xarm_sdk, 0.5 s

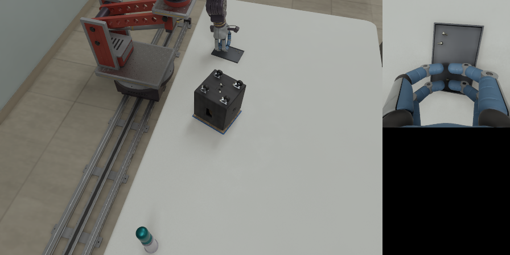R 636 -257 22, 22 11 -97, -4 -99 -12, 7, tips 19 -12 131, 18 11 131, -18 11 131, -18 -11 130. Base. Camera 781 -1386 1001, -15 52 -84, 96 28 0
arm.set_servo_cartesian([635.6, -256.6, 22.2, -172.9, -12.3, -4.1])
arm.set_gripper_position(49)
arm.move_thumb(18.6, -11.8, 131.1)
arm.move_index(18.4, 11.4, 130.7)
arm.move_middle(-18.4, 11.4, 131.0)
arm.move_ring(-18.4, -11.2, 130.4)
base.move(0.0, 0.0, 0.0)

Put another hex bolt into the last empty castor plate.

arm.set_servo_cartesian([636.7, -260.3, 15.2, -173.2, -13.0, -13.4])
arm.set_gripper_position(46)
arm.move_index(18.4, 11.0, 130.9)
arm.move_middle(-18.4, 11.2, 131.1)
arm.move_ring(-18.4, -11.0, 130.7)
